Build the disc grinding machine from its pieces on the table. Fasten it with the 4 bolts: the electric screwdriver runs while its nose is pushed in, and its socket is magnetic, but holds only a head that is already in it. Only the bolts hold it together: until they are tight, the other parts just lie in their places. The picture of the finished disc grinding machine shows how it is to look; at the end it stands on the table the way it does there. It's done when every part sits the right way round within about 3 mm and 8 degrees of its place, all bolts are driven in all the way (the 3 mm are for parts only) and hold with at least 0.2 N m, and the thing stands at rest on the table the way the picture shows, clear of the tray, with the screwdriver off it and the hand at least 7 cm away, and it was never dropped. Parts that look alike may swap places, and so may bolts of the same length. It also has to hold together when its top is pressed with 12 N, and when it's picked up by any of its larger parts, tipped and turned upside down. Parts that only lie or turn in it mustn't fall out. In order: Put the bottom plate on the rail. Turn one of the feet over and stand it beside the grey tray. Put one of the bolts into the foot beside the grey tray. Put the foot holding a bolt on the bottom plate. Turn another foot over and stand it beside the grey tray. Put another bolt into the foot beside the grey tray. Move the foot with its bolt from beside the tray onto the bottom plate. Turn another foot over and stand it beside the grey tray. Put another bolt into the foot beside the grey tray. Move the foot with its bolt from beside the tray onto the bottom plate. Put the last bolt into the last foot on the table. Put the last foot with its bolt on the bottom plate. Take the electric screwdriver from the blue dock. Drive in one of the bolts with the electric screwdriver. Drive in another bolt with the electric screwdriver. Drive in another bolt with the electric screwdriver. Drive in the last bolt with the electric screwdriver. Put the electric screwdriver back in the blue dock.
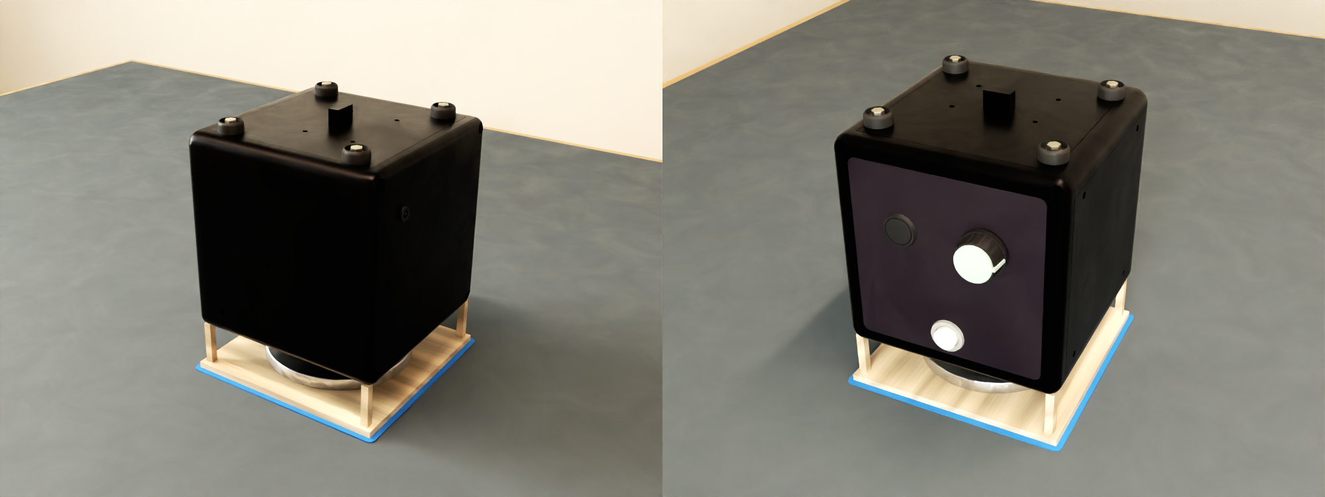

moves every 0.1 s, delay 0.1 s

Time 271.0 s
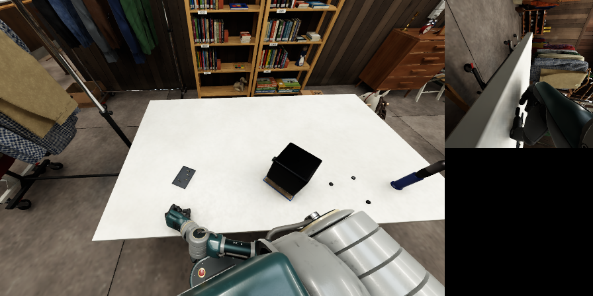C552 R452676302493561579400493497013t516527606i517566607m506544574r490540566l479539559e560635253 E478552

Rt502502500i501495500
Rt502502500
Rt502502500i500495500
Rt501504500i500495500
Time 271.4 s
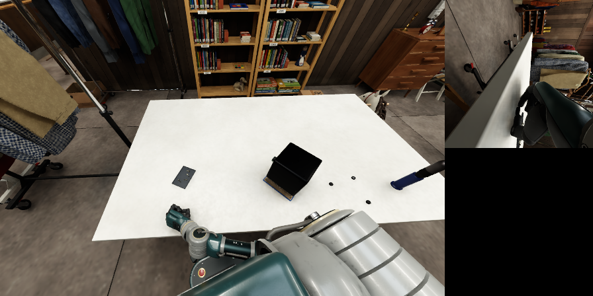C552 R452676302493561579400493497007t516529606i519560608m506544574r490540566l479539559e560635253 E478552

Rt501504500
Rt501501500i500499499
Rm500500498r500500498l500500498
Rm500500497r500500497
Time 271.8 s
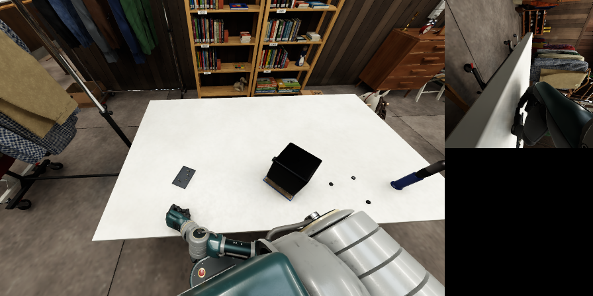C552 R452676302493561579400493497005t516531606i518559608m506544574r490540566l479539559e560635253 E478552

Rl500500498
R499497500m500500498l500500498
R499492500r499501499
R499488500m500500499
